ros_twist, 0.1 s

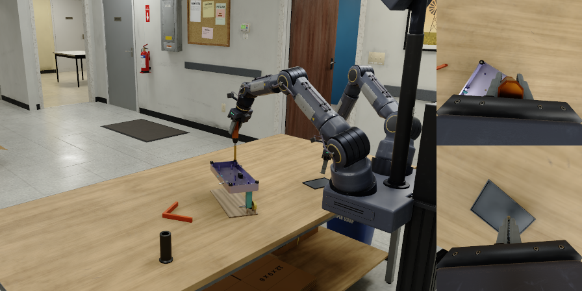R 479 -317 58, 5 20 -98, 49 -86 -15, 2. L 726 80 290, 41 0 -91, 1 -100 1, 29. Base. Camera -645 1482 793, 70 -66 -28, -69 -73 1

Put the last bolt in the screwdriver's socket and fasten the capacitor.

right_twist: {linear: {x: 0.035, y: 0.072, z: 0.072}, angular: {x: 0.71, y: -0.39, z: 0.51}}
right_gripper: {position: 0.003}
left_twist: {linear: {x: -0.043, y: -0.063, z: 0.065}, angular: {x: 0.01, y: -0.02, z: -0.12}}
left_gripper: {position: 0.000}
cmd_vel: {linear: {x: 0.000, y: 0.000}, angular: {z: 0.00}}
